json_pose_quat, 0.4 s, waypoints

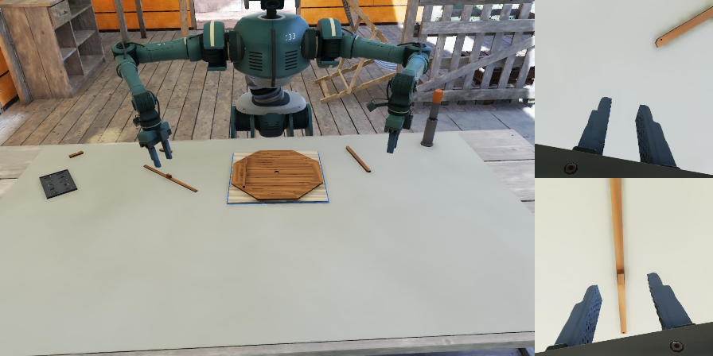R 380 -397 68, 9 16 -98, -87 49 0, 50. L 478 359 143, -1 0 -100, -86 51 0, 28. Base. Camera 1610 -85 793, -83 3 -55, 5 100 -1
{"right": {"position": [0.380, -0.397, 0.068], "rotation": [0.078, -0.502, 0.860, 0.046], "gripper": 0.050}, "left": {"position": [0.478, 0.359, 0.143], "rotation": [0.005, 0.497, -0.868, 0.000], "gripper": 0.028}, "base": [0.000, 0.000, 0.000]}

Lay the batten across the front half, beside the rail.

{"right": {"position": [0.379, -0.399, 0.060], "rotation": [0.097, -0.418, 0.902, 0.046]}, "left": {"position": [0.478, 0.358, 0.144], "rotation": [0.004, 0.494, -0.869, -0.001]}}
